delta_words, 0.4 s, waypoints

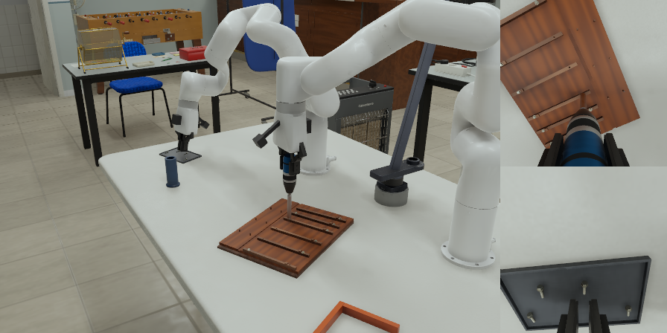R -280 642 1774, -18 97 -15, 65 0 -76, 10. L 94 495 1199, -1 100 1, -48 -2 88, 37. Camera 688, -1 39 92, 100 3 0

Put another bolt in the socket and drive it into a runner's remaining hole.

L right 2 down 6 near 1 tipright 1 close 10
